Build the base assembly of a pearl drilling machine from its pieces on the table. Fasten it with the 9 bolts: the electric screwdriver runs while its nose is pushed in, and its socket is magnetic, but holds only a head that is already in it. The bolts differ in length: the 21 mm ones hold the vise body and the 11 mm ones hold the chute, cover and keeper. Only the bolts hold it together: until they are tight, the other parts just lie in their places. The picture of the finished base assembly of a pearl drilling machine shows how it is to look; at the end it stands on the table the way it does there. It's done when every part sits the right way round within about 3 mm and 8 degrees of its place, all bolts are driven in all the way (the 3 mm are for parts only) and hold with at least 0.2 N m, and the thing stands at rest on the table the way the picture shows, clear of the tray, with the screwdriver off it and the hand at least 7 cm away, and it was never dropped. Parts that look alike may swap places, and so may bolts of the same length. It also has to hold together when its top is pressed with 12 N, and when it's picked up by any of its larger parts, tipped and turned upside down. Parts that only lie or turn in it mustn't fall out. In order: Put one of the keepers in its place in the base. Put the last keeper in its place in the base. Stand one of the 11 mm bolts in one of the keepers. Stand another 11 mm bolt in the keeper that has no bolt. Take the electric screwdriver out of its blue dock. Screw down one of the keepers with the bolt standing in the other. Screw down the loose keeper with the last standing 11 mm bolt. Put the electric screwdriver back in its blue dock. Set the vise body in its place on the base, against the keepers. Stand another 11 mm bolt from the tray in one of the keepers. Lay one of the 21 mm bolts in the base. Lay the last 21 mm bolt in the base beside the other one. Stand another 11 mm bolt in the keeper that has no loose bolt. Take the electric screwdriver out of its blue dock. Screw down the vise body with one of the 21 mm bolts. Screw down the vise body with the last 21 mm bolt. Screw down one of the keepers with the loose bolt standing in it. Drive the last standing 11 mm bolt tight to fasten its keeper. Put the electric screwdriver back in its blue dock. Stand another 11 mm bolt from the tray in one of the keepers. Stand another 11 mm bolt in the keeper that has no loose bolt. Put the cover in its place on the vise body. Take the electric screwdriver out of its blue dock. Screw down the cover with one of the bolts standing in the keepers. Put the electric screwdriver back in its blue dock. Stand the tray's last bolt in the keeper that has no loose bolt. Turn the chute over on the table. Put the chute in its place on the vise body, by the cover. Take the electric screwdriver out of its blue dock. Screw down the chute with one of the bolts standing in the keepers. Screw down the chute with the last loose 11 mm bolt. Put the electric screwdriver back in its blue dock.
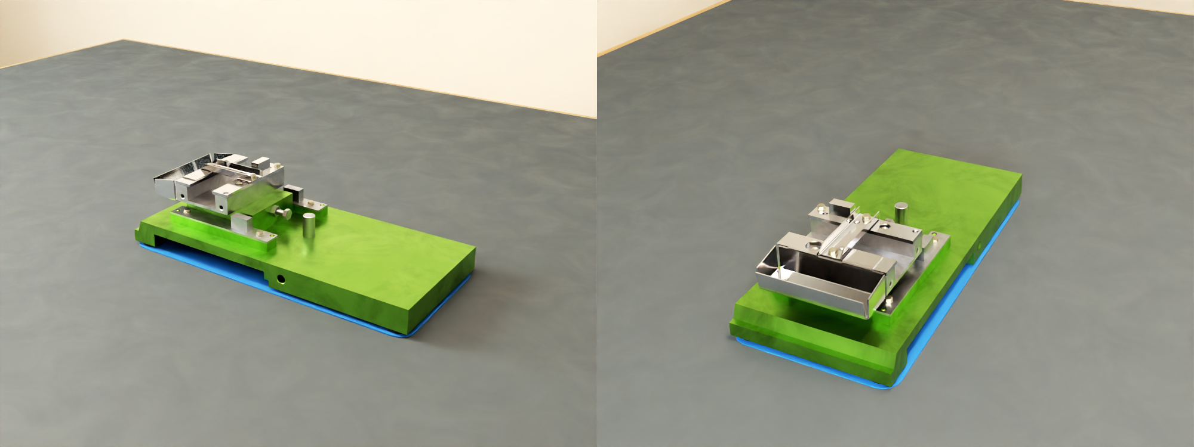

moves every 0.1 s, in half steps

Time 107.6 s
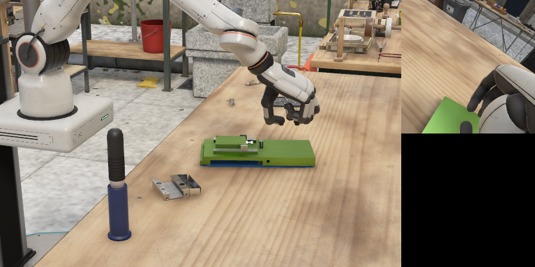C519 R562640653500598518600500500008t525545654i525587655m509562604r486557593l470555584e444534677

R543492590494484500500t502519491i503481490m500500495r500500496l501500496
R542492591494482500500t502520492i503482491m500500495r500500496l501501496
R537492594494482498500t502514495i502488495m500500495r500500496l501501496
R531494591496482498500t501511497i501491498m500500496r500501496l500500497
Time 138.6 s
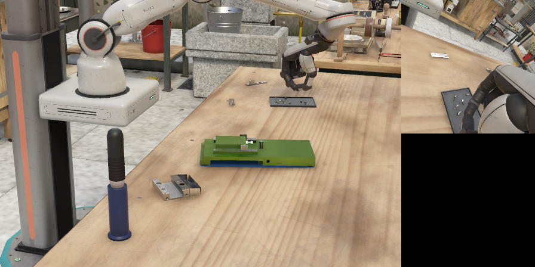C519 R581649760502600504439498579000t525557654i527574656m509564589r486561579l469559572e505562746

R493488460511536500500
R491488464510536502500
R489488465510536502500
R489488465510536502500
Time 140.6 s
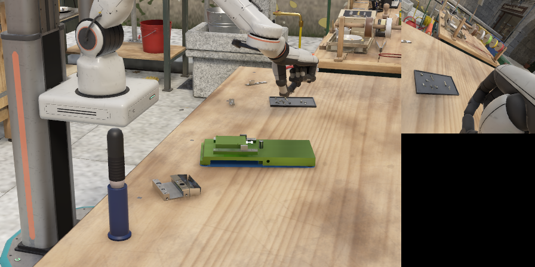C519 R572641727515596522567474570000t525557654i527574656m509564589r486561579l469559572e471531729

R485494470501536503500t501507496
R486494472501536503500
R486494470501538503500
R485492468501538503500
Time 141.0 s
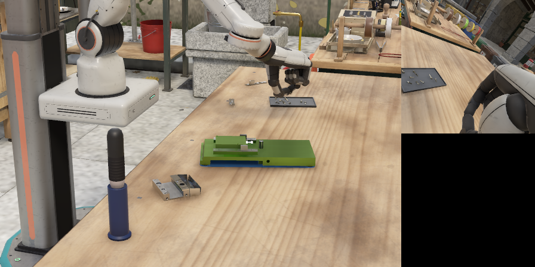C519 R570641721519596520584474547000t525558654i527574656m509564589r486561579l469559572e463526732

R484492467501536503500
R482492466498536504500
R482492464498536504500
R482492464498538504500
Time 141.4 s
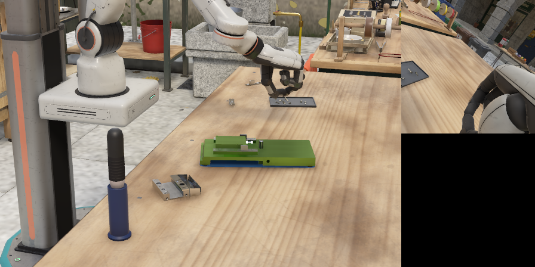C519 R567639712521597515595476522000t525558654i527574656m509564589r486561579l469559572e456522736

R482496466498536504500
R481496468498536504500
R482498466498538504500
R482496466498536506500i501497499
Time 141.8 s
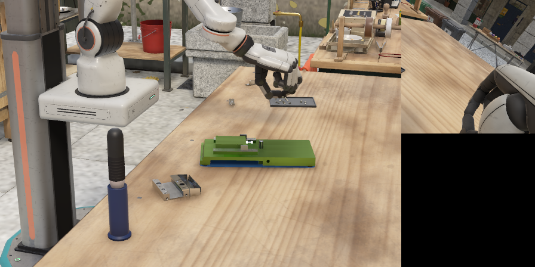C519 R563639704522597510597479493000t525558654i527574656m509564589r486561579l469559572e450519740

R480496465498536506500
R480496465498538506500
R481496468498536504500
R478496465498536504500
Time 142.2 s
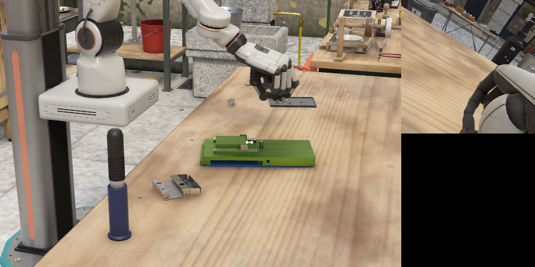C519 R559639696521598504593482467000t524558654i527574657m509564589r486561579l469559572e446517743

R475494461498536506500i500496498
R476496464498536506500
R479496467498534506500
R485498474498524504500
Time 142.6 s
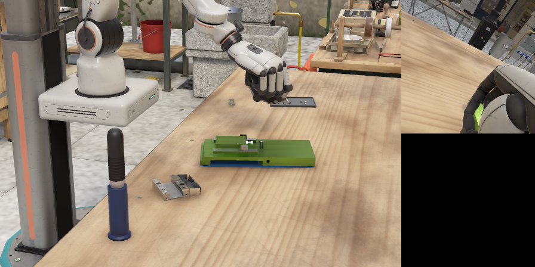C519 R554638689518598499582484445000t524558654i526574657m509564589r486561579l469559572e443516746

R491498485499514502500
R495500491498510504500t502505497
R494498493498508504500
R492498492501508503500
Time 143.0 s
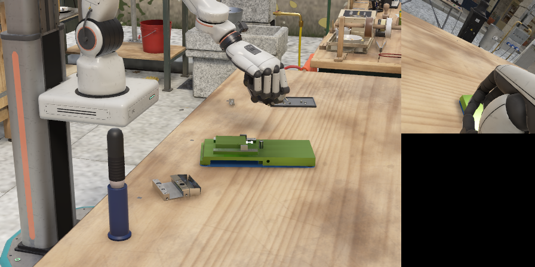C519 R552638685516599497575486436000t524558654i526574657m509564589r486561579l469559572e443516746

R493498491501510503500
R493498491499510502500
R489498489499512502500
R481498479501522503500
